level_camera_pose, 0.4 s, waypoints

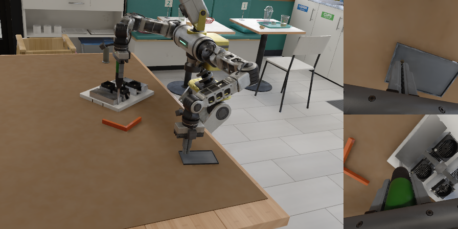R -186 637 1682, -1 100 -1, -39 0 92, 37. L 142 786 1281, 0 100 0, 96 0 29, 2. Base. Camera 818, 5 44 90, 99 -11 0
R454659670499600499461500592037 L535697570500600500596500529002 B500500500

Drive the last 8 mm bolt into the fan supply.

R454659670499600500461500592000 L533696575497600506595501530005
